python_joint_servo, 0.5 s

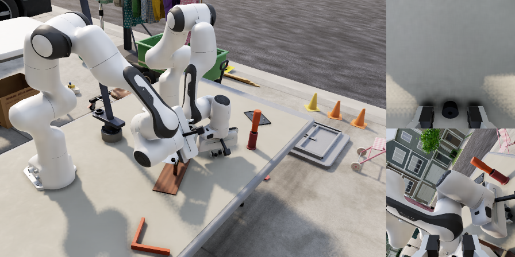R joints 1 9 18 138 105 78 -90, 489 -22 278, 0 100 0, 50 0 -86, 22. L joints 28 24 -5 146 12 10 -19, 473 211 17, 0 0 -100, -49 -87 0, 34. Camera 1164 -1007 1012, -48 70 -53, 80 59 6
right.servo_j([0.018, 0.165, 0.317, 2.416, 1.826, 1.355, -1.563])
right.gripper.move(0.022)
left.servo_j([0.481, 0.425, -0.090, 2.543, 0.217, 0.181, -0.334])
left.gripper.move(0.034)

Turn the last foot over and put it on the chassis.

left.servo_j([0.479, 0.424, -0.089, 2.544, 0.217, 0.181, -0.336])
left.gripper.move(0.000)
